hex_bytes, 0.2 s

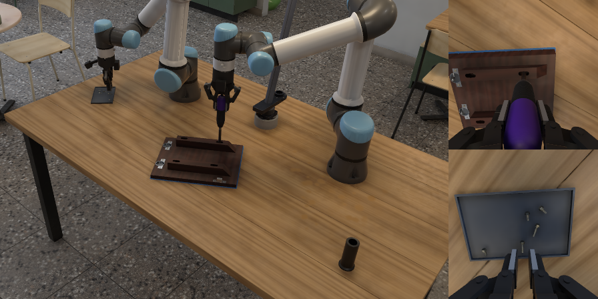R -481 1055 1930, 0 100 0, -3 0 100, 13. L 24 891 1511, -2 100 -1, 98 2 -17, 31. Camera 1866, 2 59 81, 100 -4 0

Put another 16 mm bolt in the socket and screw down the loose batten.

800800800800800800D9080180184C800800800C04
